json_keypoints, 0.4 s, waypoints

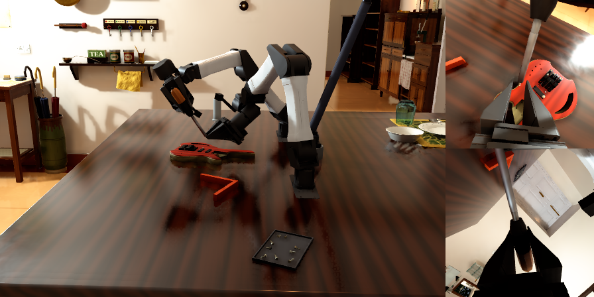R 442 102 957, -28 95 -14, -82 -17 55, 29. L 371 76 858, 73 27 -63, 34 -94 -1, 24. Camera 263 1599 1262, 4 -96 -28, -100 -4 1
{"right": {"points": [475.9, -11.7, 973.2, 462.0, 106.3, 943.3, 421.6, 98.1, 970.3]}, "left": {"points": [283.9, 43.5, 934.3, 378.7, 55.3, 858.2, 363.5, 97.1, 858.7]}}

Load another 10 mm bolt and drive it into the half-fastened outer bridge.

{"right": {"points": [476.3, -11.4, 975.7, 458.5, 105.8, 948.9, 426.2, 99.2, 970.2]}, "left": {"points": [284.1, 43.6, 934.5, 378.7, 55.4, 858.2, 363.5, 97.1, 858.8]}}
